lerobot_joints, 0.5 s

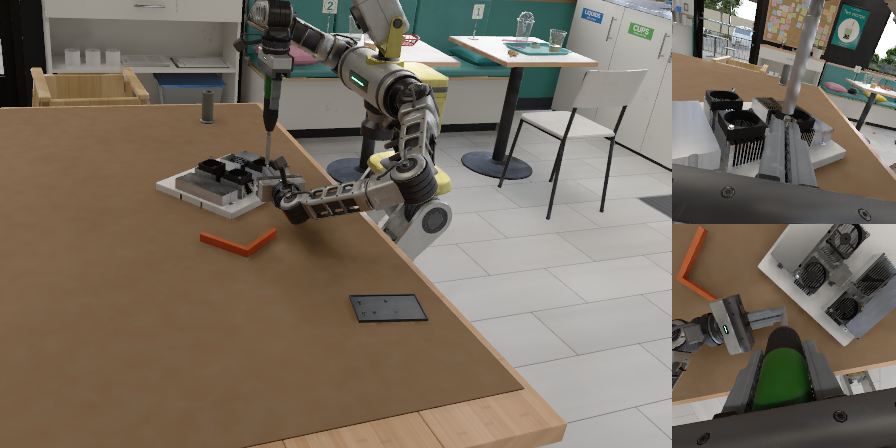R joints 115 -3 -84 74 -68 100 -99, 383 90 291, 1 0 -100, 0 -100 0, 37. L joints 61 62 -93 103 2 50 -124, 381 98 108, 1 -100 0, -100 -1 0, 2. Torso joints 321. Base. Camera 946 1704 818, -39 -81 -44, -92 38 11
{"right_j1.pos": 114.8, "right_j2.pos": -3.4, "right_j3.pos": -84.1, "right_j4.pos": 74.0, "right_j5.pos": -67.5, "right_j6.pos": 100.4, "right_j7.pos": -99.4, "right_grip.pos": 34, "left_j1.pos": 60.6, "left_j2.pos": 62.4, "left_j3.pos": -93.5, "left_j4.pos": 102.6, "left_j5.pos": 2.4, "left_j6.pos": 49.8, "left_j7.pos": -123.8, "left_grip.pos": 2, "t1.pos": 320.5, "forward.pos": 0.0, "left.pos": 0.0, "turn_left.pos": 0.0}

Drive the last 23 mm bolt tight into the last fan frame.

{"right_j1.pos": 113.6, "right_j2.pos": -3.0, "right_j3.pos": -84.8, "right_j4.pos": 75.7, "right_j5.pos": -68.4, "right_j6.pos": 99.1, "right_j7.pos": -98.5, "right_grip.pos": 0, "left_j1.pos": 60.7, "left_j2.pos": 62.5, "left_j3.pos": -93.4, "left_j4.pos": 102.7, "left_j5.pos": 2.4, "left_j6.pos": 49.8, "left_j7.pos": -123.7, "left_grip.pos": 4, "t1.pos": 320.7, "forward.pos": -0.1, "left.pos": 0.0, "turn_left.pos": 0.0}
